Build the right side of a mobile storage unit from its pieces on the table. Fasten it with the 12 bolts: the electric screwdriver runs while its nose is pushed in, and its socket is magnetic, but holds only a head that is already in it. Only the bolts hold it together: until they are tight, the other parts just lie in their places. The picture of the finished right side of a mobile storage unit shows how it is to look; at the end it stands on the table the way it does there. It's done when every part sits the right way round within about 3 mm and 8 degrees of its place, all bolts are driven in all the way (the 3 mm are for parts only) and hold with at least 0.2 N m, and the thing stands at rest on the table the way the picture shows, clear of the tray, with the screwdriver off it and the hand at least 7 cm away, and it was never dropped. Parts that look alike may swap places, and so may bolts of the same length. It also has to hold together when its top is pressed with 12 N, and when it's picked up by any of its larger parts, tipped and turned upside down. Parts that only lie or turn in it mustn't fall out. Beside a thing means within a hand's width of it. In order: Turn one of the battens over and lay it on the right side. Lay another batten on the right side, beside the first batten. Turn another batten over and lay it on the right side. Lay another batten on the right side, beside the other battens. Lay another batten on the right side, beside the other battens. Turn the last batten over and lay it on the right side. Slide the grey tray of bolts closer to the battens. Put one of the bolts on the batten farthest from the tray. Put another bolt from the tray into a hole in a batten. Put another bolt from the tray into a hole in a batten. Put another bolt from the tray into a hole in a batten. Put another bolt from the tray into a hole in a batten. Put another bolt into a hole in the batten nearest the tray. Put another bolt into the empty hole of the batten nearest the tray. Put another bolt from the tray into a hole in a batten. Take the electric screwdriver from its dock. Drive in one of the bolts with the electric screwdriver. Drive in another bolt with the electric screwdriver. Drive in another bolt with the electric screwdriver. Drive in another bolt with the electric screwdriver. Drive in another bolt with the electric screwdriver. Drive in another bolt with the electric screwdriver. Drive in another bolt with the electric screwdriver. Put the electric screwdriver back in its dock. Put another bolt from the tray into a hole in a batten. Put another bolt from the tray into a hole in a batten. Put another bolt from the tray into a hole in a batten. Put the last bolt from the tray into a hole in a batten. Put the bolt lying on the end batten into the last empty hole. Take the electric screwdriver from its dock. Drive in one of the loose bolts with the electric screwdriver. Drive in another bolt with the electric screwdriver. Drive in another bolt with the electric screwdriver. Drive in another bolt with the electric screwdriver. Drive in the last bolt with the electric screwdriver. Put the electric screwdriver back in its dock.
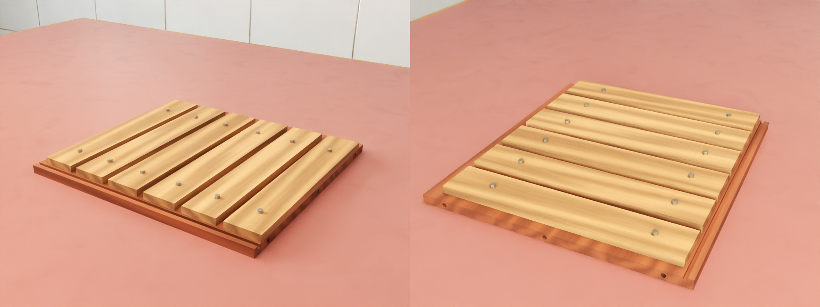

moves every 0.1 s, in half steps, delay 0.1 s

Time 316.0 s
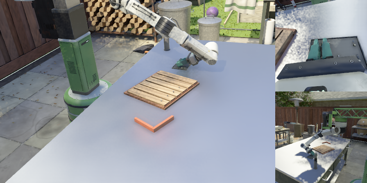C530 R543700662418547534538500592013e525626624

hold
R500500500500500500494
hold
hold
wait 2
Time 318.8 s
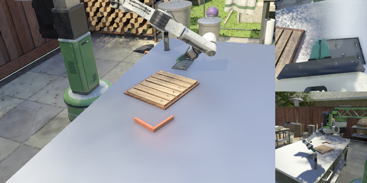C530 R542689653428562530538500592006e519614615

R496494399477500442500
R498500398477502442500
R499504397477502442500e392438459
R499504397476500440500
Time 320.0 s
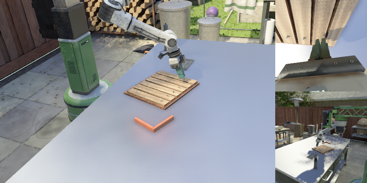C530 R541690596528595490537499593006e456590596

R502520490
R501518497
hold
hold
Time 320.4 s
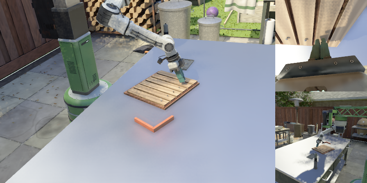C530 R541694594532594489537498593006e453594596

hold
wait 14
R501504502
R501508502
R501508502
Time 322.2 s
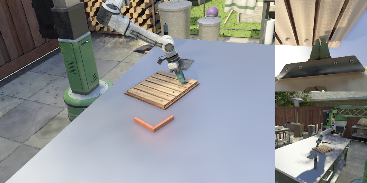C530 R541695594532594489537498593006e454595596

R500506500
R500506500
hold
R500504500
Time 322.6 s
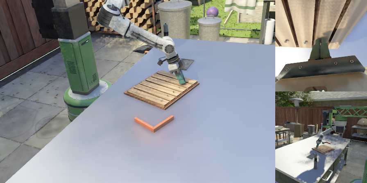C530 R541696594532594489537498593006e454596596

hold
R500502500
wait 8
R500500500
R500500500500500500507
hold
hold
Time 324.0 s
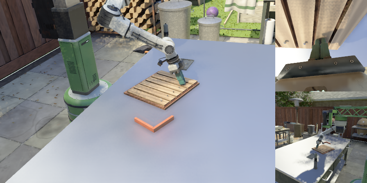C530 R542697594532594489537498593006e454596596

hold
hold
hold
R500496500
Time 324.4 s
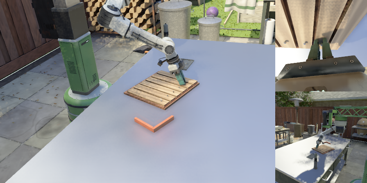C530 R542697594532594489537498593013e454596596

R500486500
R501472506
R505468522505500509500
R510470546512500519503
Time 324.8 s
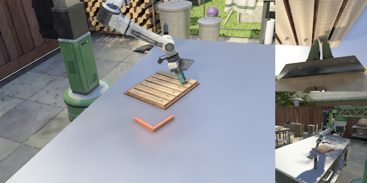C530 R542693595532594489538498593013e454594596

R519478573518498531500
R525484593524498539500
R528490604527498545500
R526494608527498545496
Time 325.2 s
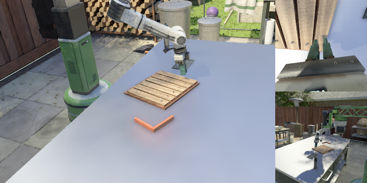C530 R546689611509600503538494592016e467590596

R526496608527498545500
R526496608528500546500
R527496607528502546505
R527496607525502545500
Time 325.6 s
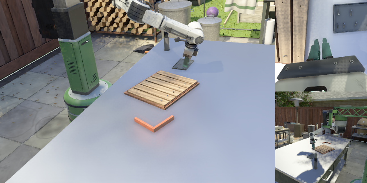C530 R552688633477595523540488591011e491595600

R528494604525502545500
R529494606525502545500
R528496604525504545500
R529500602524504544500
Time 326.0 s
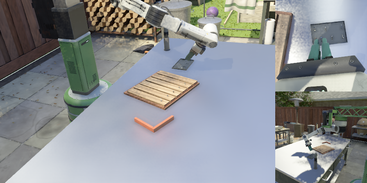C530 R558687655448576539546486588011e513607611

R528506596522504543500
R524512587519504537500
R516522563514504527500
R511528539508504516500
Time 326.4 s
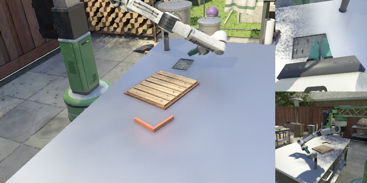C530 R564689674431551551553487584011e529621629

R505528518503502510500
R501522506
R500512500
hold
